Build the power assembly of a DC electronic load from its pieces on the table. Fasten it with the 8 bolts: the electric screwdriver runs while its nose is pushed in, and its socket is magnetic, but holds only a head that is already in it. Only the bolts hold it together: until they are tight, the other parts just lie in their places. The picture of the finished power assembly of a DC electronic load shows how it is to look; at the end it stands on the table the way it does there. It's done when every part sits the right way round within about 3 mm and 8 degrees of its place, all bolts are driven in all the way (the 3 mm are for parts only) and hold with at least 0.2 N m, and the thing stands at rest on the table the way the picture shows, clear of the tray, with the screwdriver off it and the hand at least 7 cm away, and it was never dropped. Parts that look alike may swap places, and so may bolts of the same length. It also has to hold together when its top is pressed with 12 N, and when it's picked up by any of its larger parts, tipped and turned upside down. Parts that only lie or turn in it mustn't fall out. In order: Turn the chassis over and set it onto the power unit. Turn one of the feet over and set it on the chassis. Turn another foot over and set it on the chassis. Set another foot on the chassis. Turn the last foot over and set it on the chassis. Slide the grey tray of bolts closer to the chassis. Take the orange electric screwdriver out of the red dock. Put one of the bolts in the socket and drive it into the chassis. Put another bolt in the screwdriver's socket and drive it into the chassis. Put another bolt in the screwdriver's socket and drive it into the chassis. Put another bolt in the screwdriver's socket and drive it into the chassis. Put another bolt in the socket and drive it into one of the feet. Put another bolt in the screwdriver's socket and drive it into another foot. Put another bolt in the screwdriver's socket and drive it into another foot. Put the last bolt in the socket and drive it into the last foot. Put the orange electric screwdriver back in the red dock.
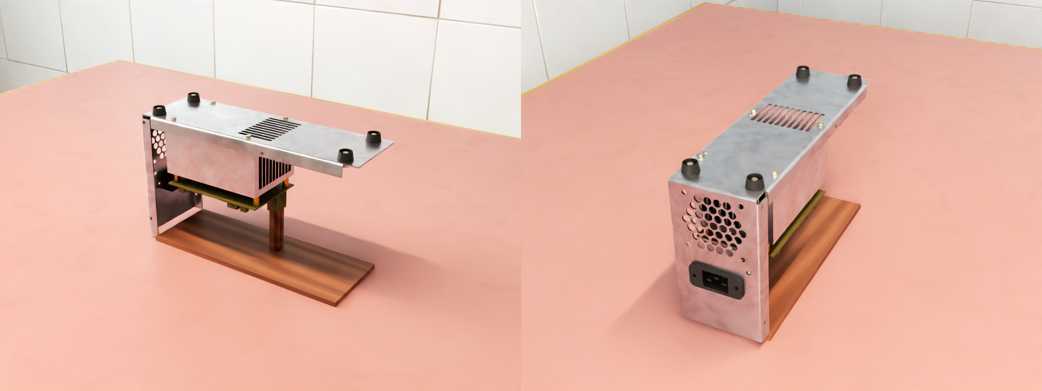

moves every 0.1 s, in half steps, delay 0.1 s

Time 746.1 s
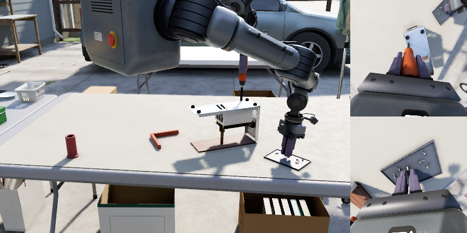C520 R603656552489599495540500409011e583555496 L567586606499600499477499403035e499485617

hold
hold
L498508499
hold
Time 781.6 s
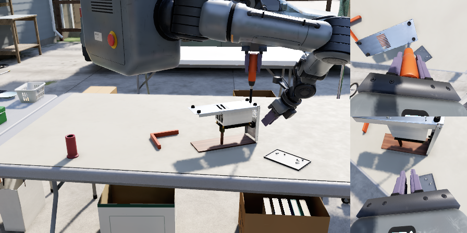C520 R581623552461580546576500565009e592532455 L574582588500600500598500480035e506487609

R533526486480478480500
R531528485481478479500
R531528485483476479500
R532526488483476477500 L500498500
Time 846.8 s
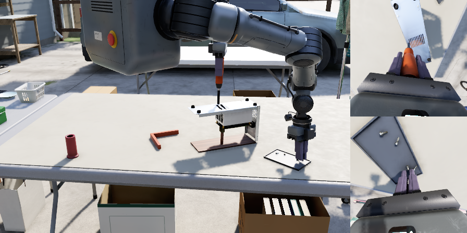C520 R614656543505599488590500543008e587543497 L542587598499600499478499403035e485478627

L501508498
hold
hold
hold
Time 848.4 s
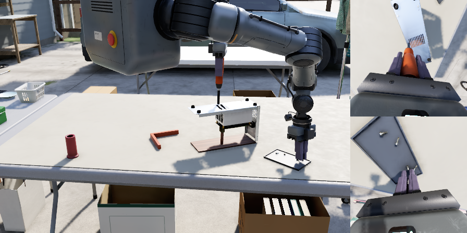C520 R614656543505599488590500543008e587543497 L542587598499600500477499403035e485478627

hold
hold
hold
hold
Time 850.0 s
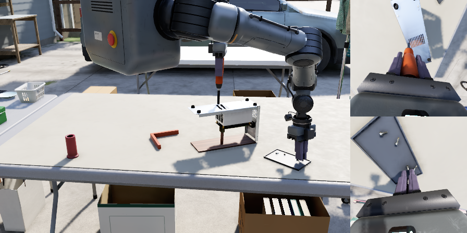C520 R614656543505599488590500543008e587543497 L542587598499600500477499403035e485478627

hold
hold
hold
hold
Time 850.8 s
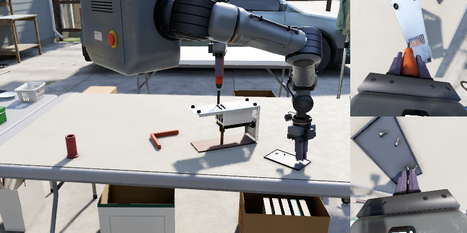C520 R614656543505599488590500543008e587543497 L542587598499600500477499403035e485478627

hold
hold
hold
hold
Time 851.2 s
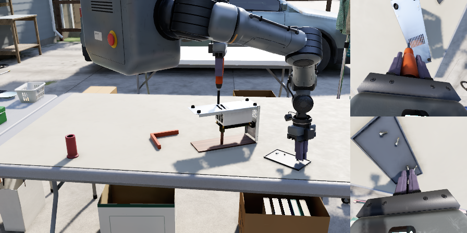C520 R614656543505599488590500543008e587543497 L542587598499600500477499403035e485478627

hold
hold
hold
hold
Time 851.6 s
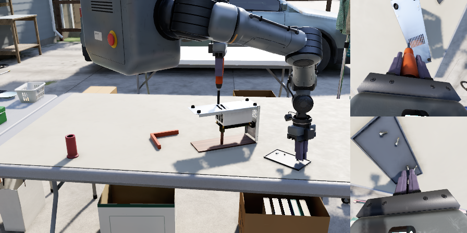C520 R614656543505599488590500543008e587543497 L542587598499600500477499403035e485478627

hold
hold
hold
hold
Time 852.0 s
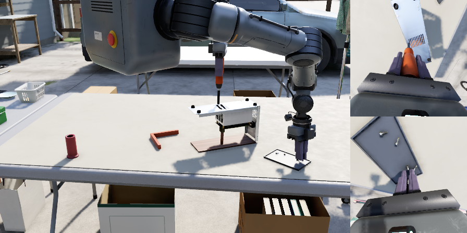C520 R614656543505599488590500543008e587543497 L542587598499600500477499403035e485478627

hold
hold
hold
hold
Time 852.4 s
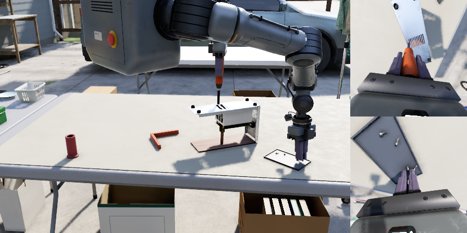C520 R614656543505599488590500543008e587543497 L542587598499600500477499403035e485478627

hold
hold
hold
hold
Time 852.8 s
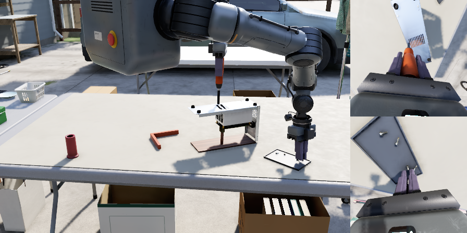C520 R614656543505599488590500543008e587543497 L542587598499600500477499403035e485478627

hold
hold
hold
hold
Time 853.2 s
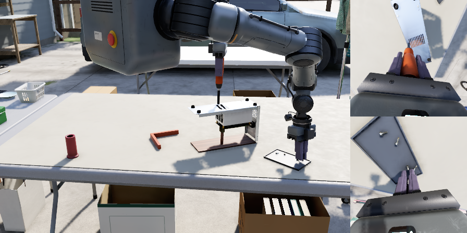C520 R614656543505599488590500543008e587543497 L542587598499600500477499403035e485478627

hold
hold
hold
hold
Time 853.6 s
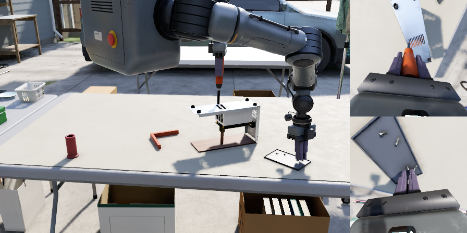C520 R614656543505599488590500543008e587543497 L542587598499600500477499403035e485478627

hold
hold
hold
hold
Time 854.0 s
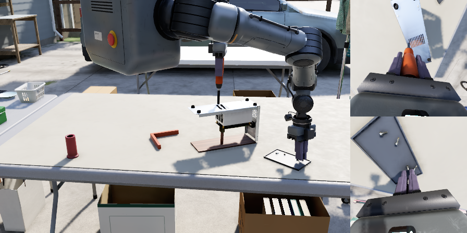C520 R614656543505599488590500543008e587543497 L542587598499600500477499403035e485478627

hold
hold
hold
hold
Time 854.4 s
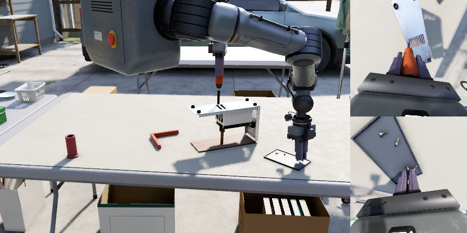C520 R614656543505599488590500543008e587543497 L542587598499600500477499403035e485478627

hold
hold
hold
hold
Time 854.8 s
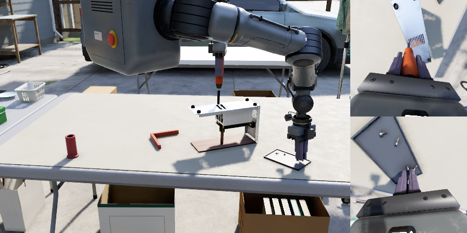C520 R614656543505599488590500543008e587543497 L542587598499600500477499403035e485478627

hold
hold
hold
hold
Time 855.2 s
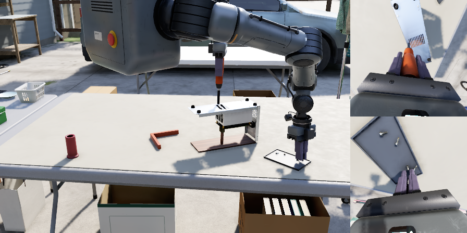C520 R614656543505599488590500543008e587543497 L542587598499600500477499403035e485478627

hold
hold
hold
hold
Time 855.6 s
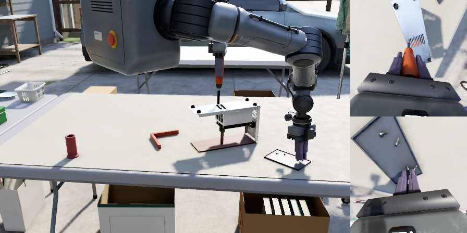C520 R614656543505599488590500543008e587543497 L542587598499600500477499403035e485478627

hold
L500506500
R500504500 L500504500
R500508500 L500500500
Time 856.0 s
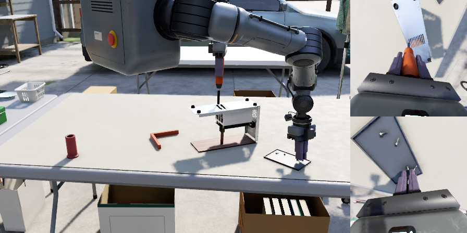C520 R614656543505599488590500543008e587543497 L542587598499600500477499403035e485478627

R498512499 L500494500
R499514498 L500486500
R501512498 L502472501
R500508500 L502460501
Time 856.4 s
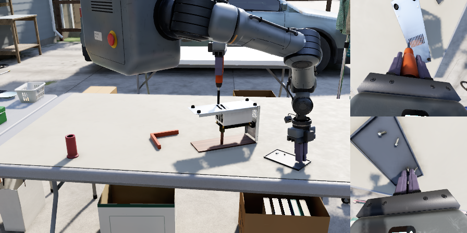C520 R614658542505599488590500543008e587545497 L541585598499600499477499403035e484477627

R499504502 L502472501
hold
hold
hold
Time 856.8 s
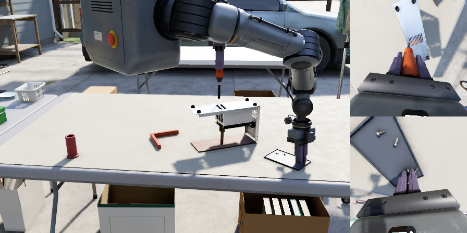C520 R614659542505599488590500543008e586545498 L542580598499600499477499403035e482474627

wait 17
R498502501500498500492
hold
hold
hold
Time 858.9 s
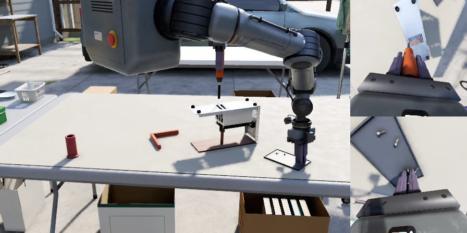C520 R614659543506599488590500544008e586545498 L542580598499600499477499403035e482474627

hold
hold
hold
hold
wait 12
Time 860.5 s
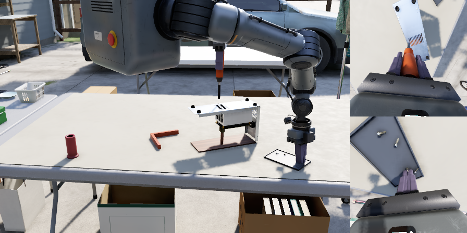C520 R614659543506599489590500544002e586545498 L542580598499600499477499403035e482474627

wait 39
R500496500 L503494495
R498490499 L507490489
R493474502506502502500 L516482479
R486462507511504505500 L524472469
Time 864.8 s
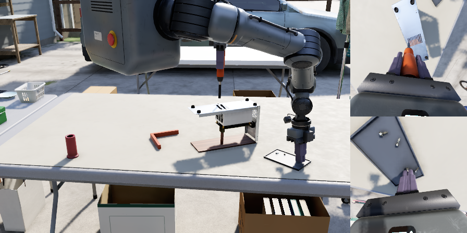C520 R612657543505599490590500544002e588543495 L543578595499600499477499403035e484473625

R471450515520504509500 L531464459
R454440527533506517500 L534460455
R439434538544508522500 L537458454
R426432547552510524500 L539456452
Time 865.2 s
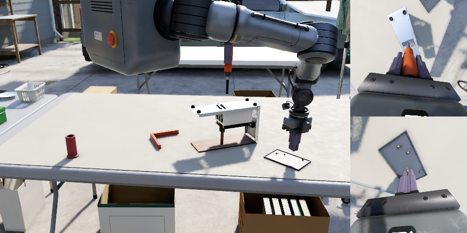C520 R605646547496600509592500540002e592538483 L550571587499600499477499403035e487471620

R419430549556512523500 L539456454
R419426549559512521500e491504392 L534460455
R422424546559510521500 L529468458
R422424546559510521500 L525476467
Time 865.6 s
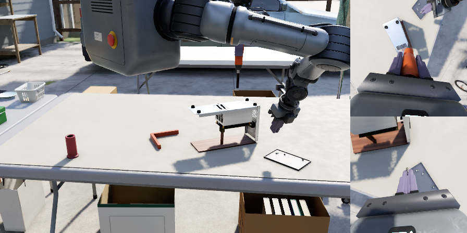C520 R588630558484586549595500532002e592538459 L558562577499600499477499403035e492469610

R424424545559512519500 L518490478
R425422541560512517500 L512504487
R433428534556510515500 L506510493
R443436529549508511500 L502512499
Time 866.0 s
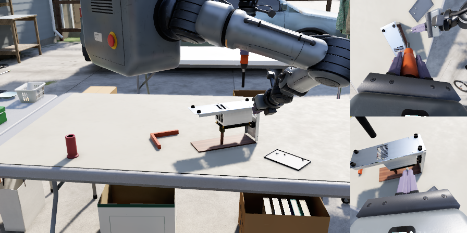C520 R571613567480555581597501524002e586542443 L561561572499600499477499403035e496469605

R459452522537508508500 L499510502
R475470516526506505500 L500508500
R487484509514502504500
hold
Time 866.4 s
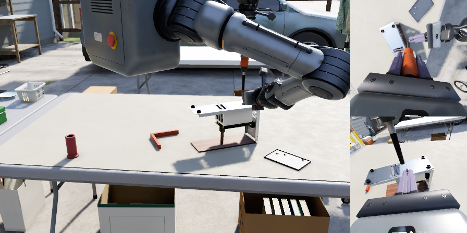C520 R563603571481532593598500520002e582548438 L561563572499600499477499403035e497470605

hold
hold
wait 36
L504502499
L512508495
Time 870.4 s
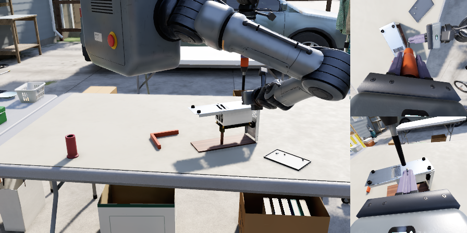C520 R563603571481532593598501520002e582548438 L562563572499600499477499403035e497470605

L510508494
L504506499
hold
L499500502
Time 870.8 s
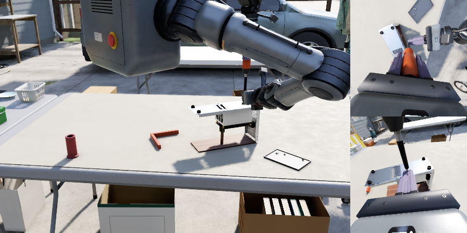C520 R563603571481532593598501520002e582548438 L563565571499600499477499403035e498472604

L500500500
L500502500
hold
hold
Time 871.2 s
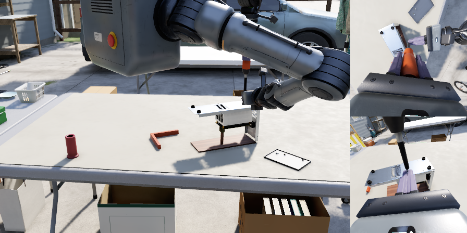C520 R563604571481532593598501520002e582548438 L563566572499600499477499403035e499472604

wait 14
L498502499
hold
L498502501
L498502501499496502500
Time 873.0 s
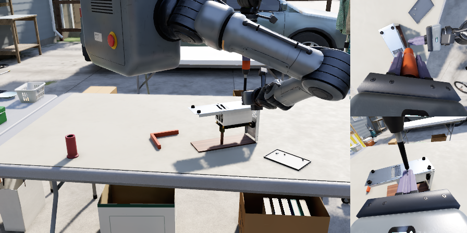C520 R563604571481532593598501520002e582548438 L563566572500600499477499403035e498472604

L500502500499474502500e504500499
L501502498502452501500
L501502498502444501500
L502502501500442500500
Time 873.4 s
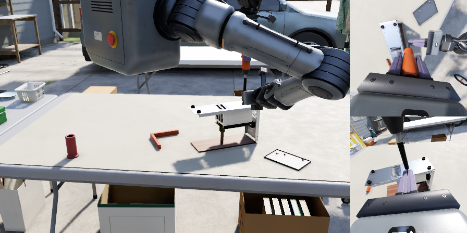C520 R563604571481532593598501520001e582548439 L563566571500600500501500400035e499472605

L501500502498440499500
L499500502500440500500
L500500500500442500500
L500502500500442500500
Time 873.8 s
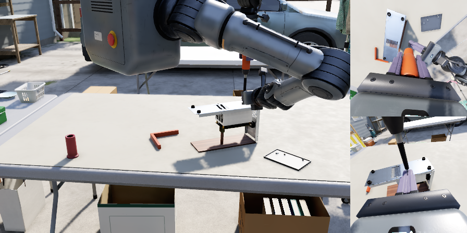C520 R563604571481532593598501520002e582548439 L563566571500600500546500411035e500476607

L500500500500444500500
L500498500499446502500e501500498
L500498500499450502500e498490491
L500498500500454500500
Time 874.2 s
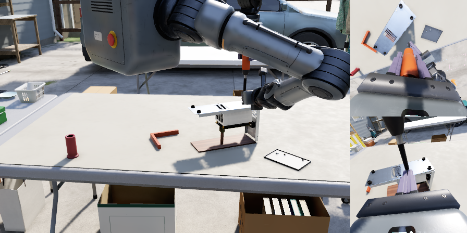C520 R563603571481532593598501520001e582548439 L563566572500600499578500438035e501478608

L500498500500456500500
L500498500499456502500e501498496
L500496500499458502500e499488489
L500496500500464500500
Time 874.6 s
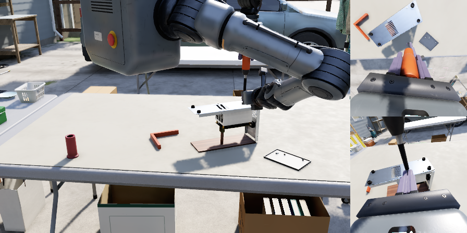C520 R563603571481532593598501520001e582548438 L564566572500600499595500468035e501478608

L500496500500480500500
hold
L500496500
hold
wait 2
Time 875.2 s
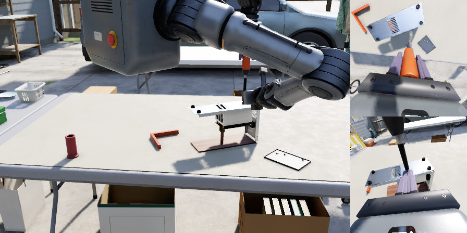C520 R563603571481531593598501520002e582548438 L564566572500600499598500480035e501478608

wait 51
L499498502
R500502500500500500514 L499500502
R500502500500500500510
hold
hold
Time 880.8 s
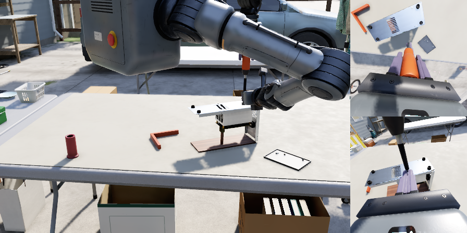C520 R563604571481531593598501520002e582548438 L564566572500600499598500480035e501478609

hold
hold
R501498498
R502500492 L500496500
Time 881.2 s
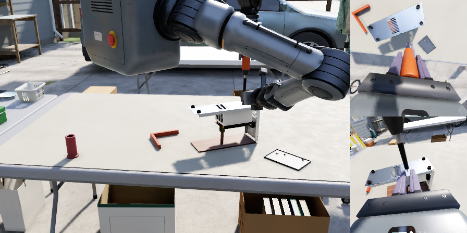C520 R563604571481532593598501520012e582548438 L563566572500600499598500480035e501478608

R505502483 L501494498
R507502473498500499500
R510506461492502498500 L502498501
R514514452486506496500 L503498505
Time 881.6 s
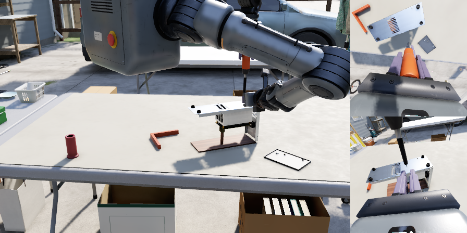C520 R564604566481533593598501519012e581547435 L563566572500600499598500480035e501478608

R519524449476508496500 L510500511
R521534452464512495500 L519506521
R522540454456514495500 L532516535
R523542452452514496500 L547526549
